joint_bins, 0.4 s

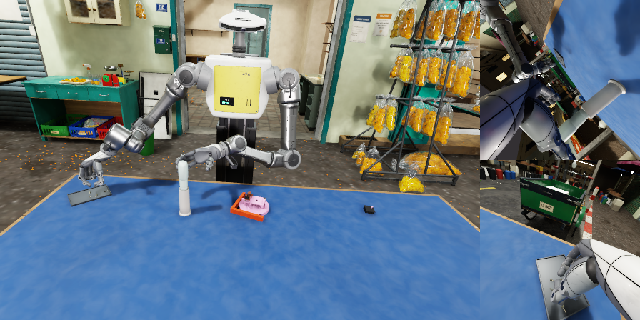R joints -2 41 -4 115 4 -97 108, 493 -556 50, 32 5 -95, 1 -100 -5, 0, tips 18 38 122, 19 63 124, 7 47 80, -11 43 71. L joints 13 10 -60 116 -16 -34 -64, 511 -142 160, 97 -25 -6, 25 96 13, 104, tips 9 10 133, 25 -111 135, 6 -113 136, -12 -113 132. Torso joints 714. Base. Camera 1391 39 628, -90 -1 -43, -3 100 5

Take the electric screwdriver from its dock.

129 129 132 123 129 128 128 0 128 128 128 128 128 128 128 128 128 128 128 128 128 128 128 128 128 128 128 255 128 128 128 128 128 128 128 128 128 128 128 128 128 128 128 128
